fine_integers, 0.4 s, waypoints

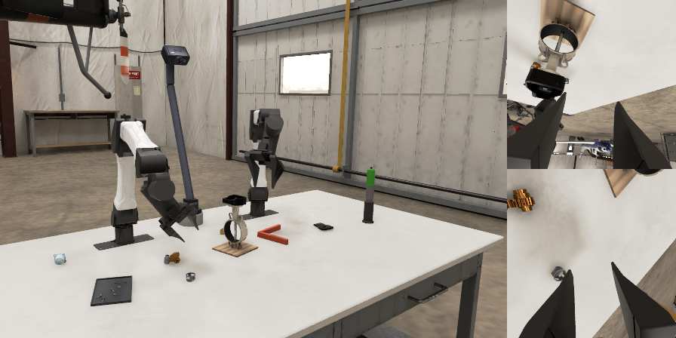R 415 -241 118, 25 55 -79, 14 79 60, 49. L 377 71 218, 30 -51 -81, 88 47 3, 62. Camera 1438 -815 511, -77 61 -17, 62 79 2
41453,-24120,11847,3218,27831,9034,4920,37706,7102,21801,13318,21869,-3924,6201

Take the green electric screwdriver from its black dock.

43408,-37374,5879,1564,29352,3428,1022,43316,17448,18871,8519,22659,-2206,6200
